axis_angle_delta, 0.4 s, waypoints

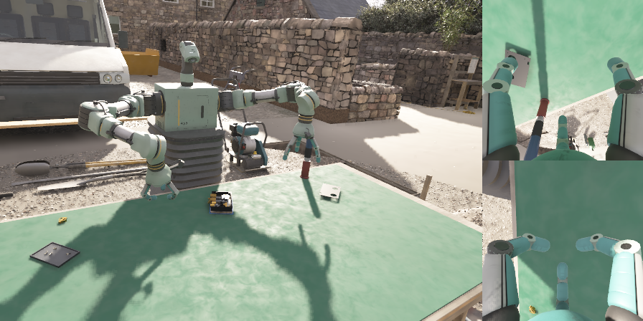R 482 -268 90, -30 21 -93, 86 -37 -36, 44, tips 0 -30 132, 27 15 133, -26 15 133. L 540 329 199, -1 0 -100, 0 -100 0, 142, tips 0 82 147, 71 -41 147, -71 -41 147. Base. Camera 1531 -582 650, -80 49 -35, 50 86 7

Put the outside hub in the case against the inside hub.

right position: -1.1 -4.0 0.5; rotation: -0.33 0.13 -0.94 29.0; thumb: 0.0 -0.1 0.0; index: 0.0 0.0 0.0; middle: -0.1 0.0 0.0
left position: 0.0 0.0 0.0; rotation: 0.97 -0.23 -0.01 0.1
base: 0.0 0.0 0.0
